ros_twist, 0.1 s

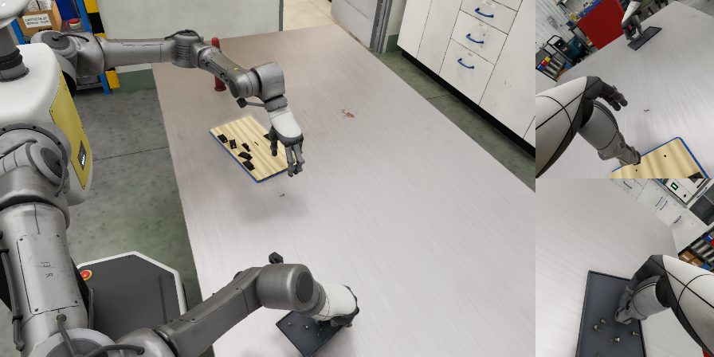R 579 -486 6, 0 4 -100, 100 -5 0, 0, tips 19 46 122, 20 55 124, 7 47 74, -11 44 66. L 627 -43 79, -3 -2 -100, -29 96 -1, 82, tips 11 -3 135, 25 -101 136, 7 -101 135, -11 -43 71. Base. Camera 327 -848 794, 22 70 -67, 95 -30 0

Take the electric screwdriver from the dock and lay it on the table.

right_twist: {linear: {x: 0.000, y: 0.000, z: 0.000}, angular: {x: 0.00, y: 0.00, z: 0.00}}
right_gripper: {position: 0.000}
right_thumb: {thumb_x: 0.000, thumb_y: 0.000, thumb_z: 0.000}
right_index: {index_x: 0.000, index_y: 0.000, index_z: 0.000}
right_middle: {middle_x: 0.000, middle_y: 0.000, middle_z: 0.000}
right_ring: {ring_x: 0.000, ring_y: 0.000, ring_z: 0.000}
left_twist: {linear: {x: -0.005, y: 0.202, z: 0.098}, angular: {x: 0.00, y: -0.03, z: -0.04}}
left_gripper: {position: 0.072}
left_thumb: {thumb_x: 0.006, thumb_y: -0.028, thumb_z: 0.003}
left_index: {index_x: 0.005, index_y: 0.031, index_z: 0.001}
left_middle: {middle_x: 0.000, middle_y: 0.036, middle_z: 0.000}
left_ring: {ring_x: 0.000, ring_y: 0.000, ring_z: 0.000}
cmd_vel: {linear: {x: 0.000, y: 0.000}, angular: {z: 0.00}}
